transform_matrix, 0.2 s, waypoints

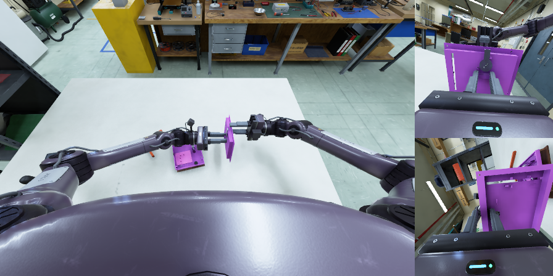R 452 -105 259, 0 100 0, -23 0 -97, 28. L 435 -76 207, 0 -100 0, -97 -1 23, 25. Base. Head 0 60. Camera 122 -1 752, 50 0 -87, 0 -100 0
right matrix: 0.973 -0.230 0.000 0.452 -0.001 -0.004 1.000 -0.105 -0.230 -0.973 -0.004 0.259; gripper: 0.028
left matrix: 0.230 -0.973 0.005 0.435 -0.004 -0.006 -1.000 -0.076 0.973 0.230 -0.005 0.207; gripper: 0.025
base: 0.000 0.000 0.000
head: 0.000 1.048

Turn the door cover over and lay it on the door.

right matrix: 0.974 -0.227 -0.001 0.453 0.000 -0.003 1.000 -0.106 -0.227 -0.974 -0.003 0.259; gripper: 0.026
left matrix: 0.228 -0.974 0.005 0.434 -0.004 -0.006 -1.000 -0.076 0.974 0.228 -0.006 0.207; gripper: 0.000
head: 0.000 1.049
